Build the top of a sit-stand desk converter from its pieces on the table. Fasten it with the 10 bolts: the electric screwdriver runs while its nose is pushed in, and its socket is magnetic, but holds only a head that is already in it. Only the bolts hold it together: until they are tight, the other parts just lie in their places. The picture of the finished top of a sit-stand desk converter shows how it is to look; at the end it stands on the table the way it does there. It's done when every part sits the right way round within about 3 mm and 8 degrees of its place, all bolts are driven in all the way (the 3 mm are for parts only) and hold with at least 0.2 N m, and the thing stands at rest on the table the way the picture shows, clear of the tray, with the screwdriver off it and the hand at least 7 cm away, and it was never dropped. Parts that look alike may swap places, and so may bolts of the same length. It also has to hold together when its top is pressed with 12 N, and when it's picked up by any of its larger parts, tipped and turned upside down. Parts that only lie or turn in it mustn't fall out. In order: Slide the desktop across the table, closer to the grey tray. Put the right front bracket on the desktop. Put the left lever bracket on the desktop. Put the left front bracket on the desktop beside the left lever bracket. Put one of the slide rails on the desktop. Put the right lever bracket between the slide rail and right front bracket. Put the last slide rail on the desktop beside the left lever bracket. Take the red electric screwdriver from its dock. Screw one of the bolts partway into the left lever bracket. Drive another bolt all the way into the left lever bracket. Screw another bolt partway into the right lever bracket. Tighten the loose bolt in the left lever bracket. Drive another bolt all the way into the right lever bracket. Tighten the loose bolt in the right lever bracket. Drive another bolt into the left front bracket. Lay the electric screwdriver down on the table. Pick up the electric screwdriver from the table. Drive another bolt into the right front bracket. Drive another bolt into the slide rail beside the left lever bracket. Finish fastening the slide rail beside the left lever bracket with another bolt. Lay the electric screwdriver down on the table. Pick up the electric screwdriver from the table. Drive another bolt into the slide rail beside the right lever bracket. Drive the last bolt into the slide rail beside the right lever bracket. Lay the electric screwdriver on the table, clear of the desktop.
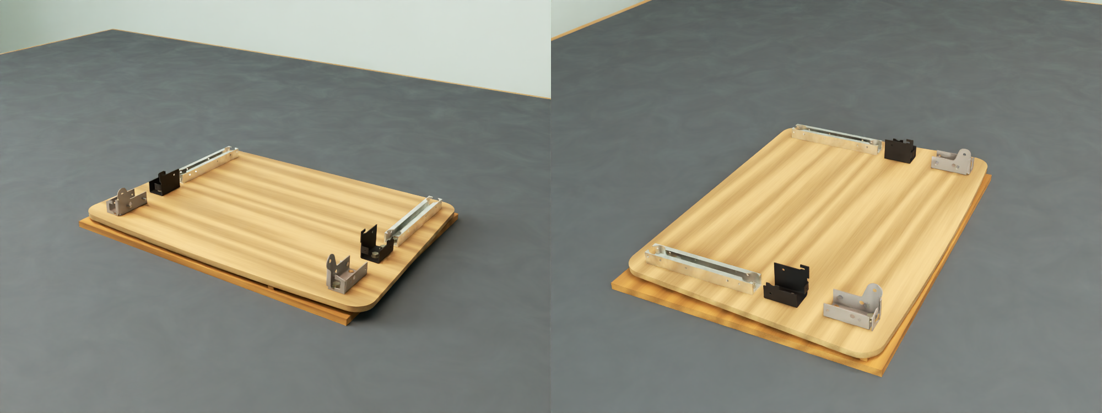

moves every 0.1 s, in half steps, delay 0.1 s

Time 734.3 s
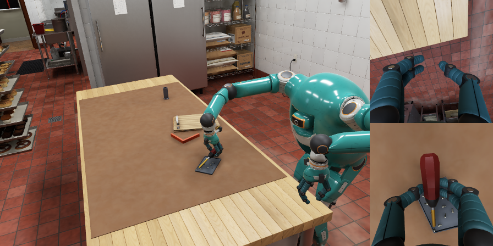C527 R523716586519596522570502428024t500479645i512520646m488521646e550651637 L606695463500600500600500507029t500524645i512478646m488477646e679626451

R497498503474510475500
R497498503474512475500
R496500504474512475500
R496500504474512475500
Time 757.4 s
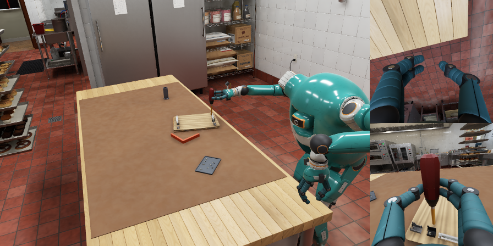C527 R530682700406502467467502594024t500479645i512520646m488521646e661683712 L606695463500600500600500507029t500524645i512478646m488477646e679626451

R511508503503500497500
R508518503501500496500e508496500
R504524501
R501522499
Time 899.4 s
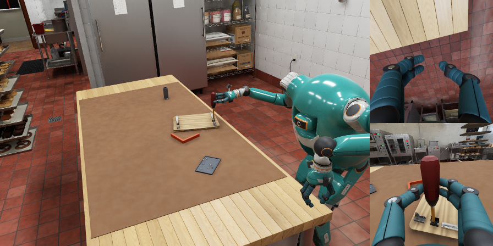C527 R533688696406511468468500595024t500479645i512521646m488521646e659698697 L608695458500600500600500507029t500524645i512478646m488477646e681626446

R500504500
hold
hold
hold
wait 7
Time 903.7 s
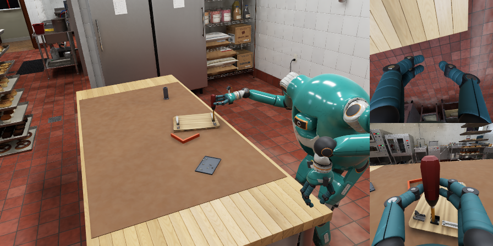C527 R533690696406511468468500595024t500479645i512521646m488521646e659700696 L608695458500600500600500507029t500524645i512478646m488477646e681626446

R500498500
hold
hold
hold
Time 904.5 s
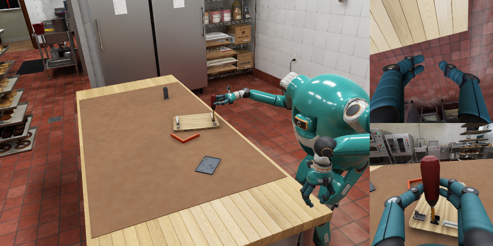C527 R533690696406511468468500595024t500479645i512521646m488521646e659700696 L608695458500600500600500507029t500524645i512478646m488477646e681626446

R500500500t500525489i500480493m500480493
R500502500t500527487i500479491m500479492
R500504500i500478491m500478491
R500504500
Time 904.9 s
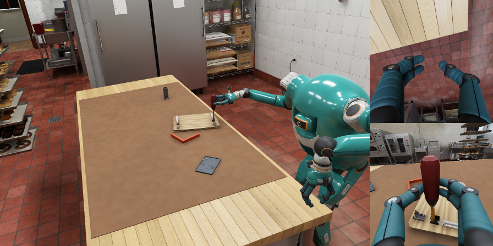C527 R533691696406511468468500595024t500479645i512521646m488521646e659700696 L608695458500600500600500507029t500524645i512478646m488477646e681626446

R501504499
Rt500527487
R500504500
hold
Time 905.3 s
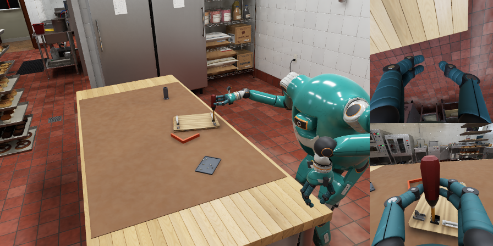C527 R533691696406510468468500595024t500479645i512520646m488521646e659700696 L608695458500600500600500507029t500524645i512478646m488477646e681626446

hold
R500506500
hold
hold
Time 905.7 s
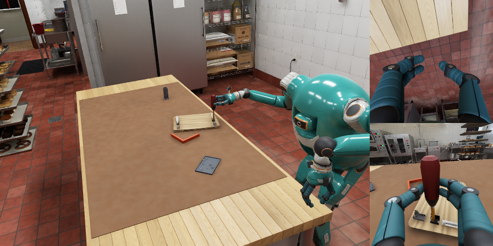C527 R533691696406510468468500595024t500479645i512521646m488521646e659701695 L608695458500600500600500507029t500524645i512478646m488477646e681626446

hold
R500506500
hold
hold
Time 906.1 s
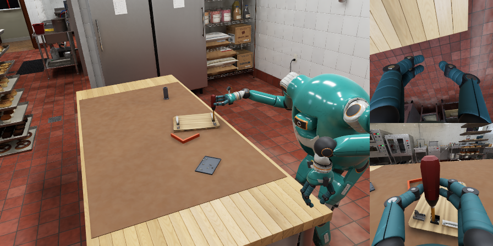C527 R533691696406510468468500595024t500479645i512521646m488521646e659701695 L608695458500600500600500507029t500524645i512478646m488477646e681626446

hold
R501506501
hold
hold
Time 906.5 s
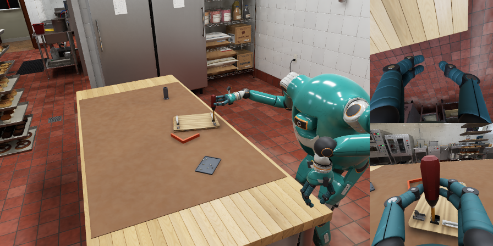C527 R533691696406510468468500595024t500479645i512521646m488521646e659701695 L608695458500600500600500507029t500524645i512478646m488477646e681626446

R499508501
hold
hold
hold
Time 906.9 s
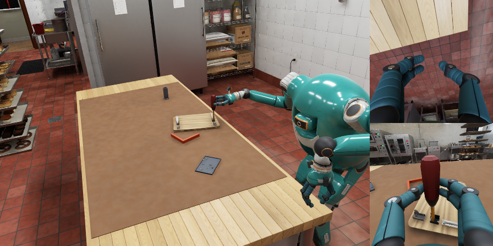C527 R533691696406510468468500595024t500480645i512521646m488521646e659701695 L608695458500600500600500507029t500524645i512478646m488477646e681626446

hold
R500508500
hold
hold
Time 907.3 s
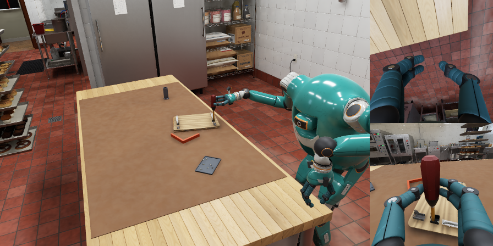C527 R533692696406510468468500595024t500480645i512521646m488521646e659701695 L608695458500600500600500507029t500524645i512478646m488477646e681626446

R500508500
hold
hold
hold
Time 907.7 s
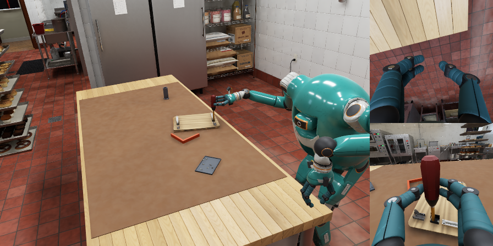C527 R533692696406510468468500595024t500480645i512521646m488521646e659701695 L608695458500600500600500507029t500524645i512478646m488477646e681626446

hold
R500508500
hold
hold
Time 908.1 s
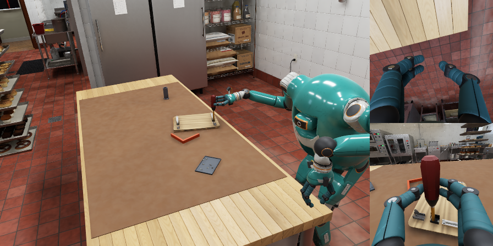C527 R533692696406510468468500595024t500480645i512521646m488521646e659701695 L608695458500600500600500507029t500524645i512478646m488477646e681626446

hold
R500508500
hold
hold
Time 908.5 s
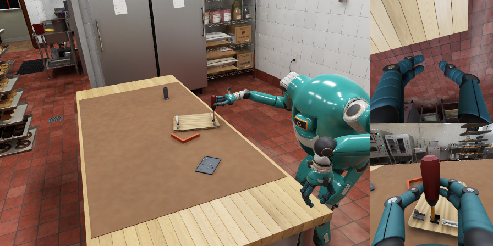C527 R533692696406510468468500595024t500480645i512521646m488521646e659701695 L608695458500600500600500507029t500524645i512478646m488477646e681626446

R499510501
Rt500525489i500475490m500475490
R500510503t500523490i500474489m500474489
Rt500525488m500476490
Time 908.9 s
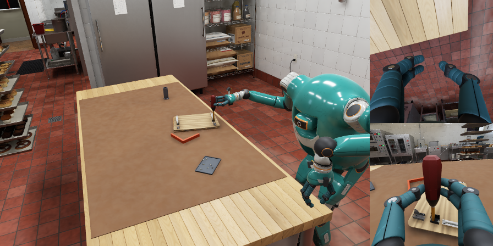C527 R533692696406510468468500595024t500480644i512522647m488522647e659701695 L608695458500600500600500507029t500524645i512478646m488477646e681626446

R500510500i500476490m500477491
hold
hold
hold
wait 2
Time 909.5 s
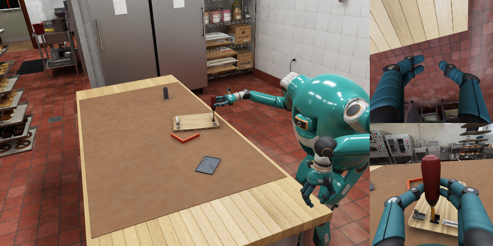C527 R533692696406510468468500595024t500480644i512521646m488521646e659702695 L608695458500600500600500507029t500524645i512478646m488477646e681626446

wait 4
Ri500477490
R500506500t500524489i500478491m500479492
R501502501499496499500t500523490i500479492m500480492
R500500503t500522491i500480492m500480493
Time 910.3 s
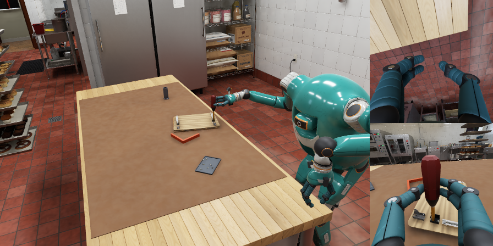C527 R533692696406510468468500595024t500480644i512521646m488521646e659701695 L608695458500600500600500507029t500524645i512478646m488477646e681626446

R499498501501496499500
R499496501501496499500t500522491m500481493
R500494500i500481493
R500492500500498500500m500482493
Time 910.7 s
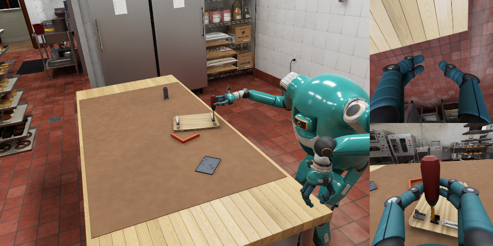C527 R533691696407511465465500594024t500479645i512521646m488521646e658701696 L608695458500600500600500507029t500524645i512478646m488477646e681626446

R500492500i500482493
R500492500500496500500t500522491
R500496500500496500500m500482494
R500498500500496500500
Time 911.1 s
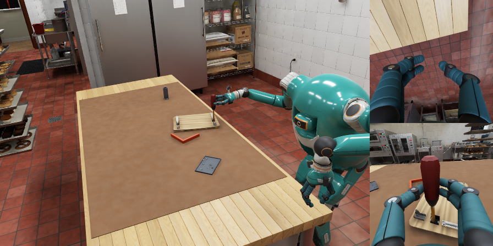C527 R533690696408511463463500593024t500479645i512521646m488521646e657700697 L608695458500600500600500507029t500524645i512478646m488477646e681626446

R500498500500496500500
R500498500500496500500
R500498500500496500500
R500492500
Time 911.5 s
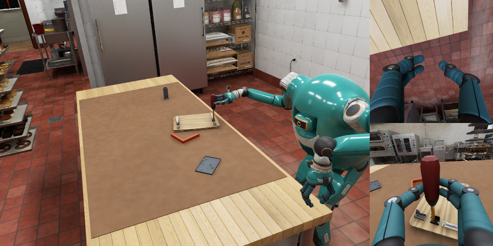C527 R533690696409511460460500592024t500479645i512521646m488521646e656700697 L608695458500600500600500507029t500524645i512478646m488477646e681626446

R500484500500504500500
R500480500
R501480499
R500486500
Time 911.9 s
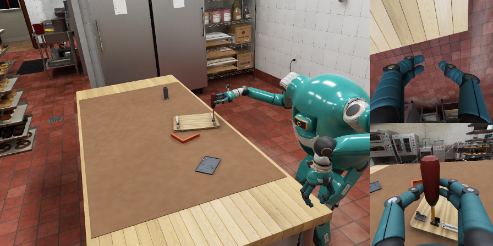C527 R533687696408511462461500592024t500479645i512521646m488521646e657698699 L608695458500600500600500507029t500524645i512478646m488477646e681626446

hold
hold
hold
hold
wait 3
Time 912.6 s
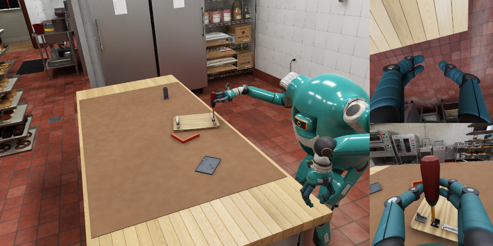C527 R533686696408511462461500592024t500479645i512521646m488521646e656698699 L608695458500600500600500507029t500524645i512478646m488477646e681626446

hold
hold
hold
hold
hold
hold
hold
hold
hold
hold
hold
hold
hold
hold
hold
hold
hold
hold
hold
hold
hold
hold
hold
hold
hold
hold
hold
hold
hold
hold
Ri500483494
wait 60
Rt500522490
hold
hold
R501496499
R500480497
R499462493
R490462465503500494500
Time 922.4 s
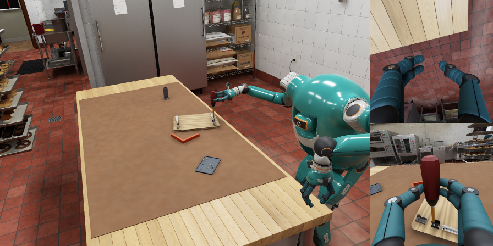C527 R533682696408511462461500592024t500479645i512521646m488521646e657696701 L608695458500600500600500507029t500524645i512478646m488477646e681626446

R483472432506498489500
R478486411508496486500
R478496405508496486500
R478498405508496486500m500482493e456454533
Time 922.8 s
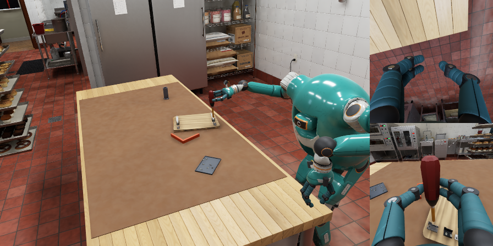C527 R528679678411522461459499591024t500479645i512521646m488521646e653682711 L608695458500600500600500507029t500524645i512478646m488477646e681626446

R480498410508496486500
R483498412508498486500
R483500412511498486500
R483500415511496486500
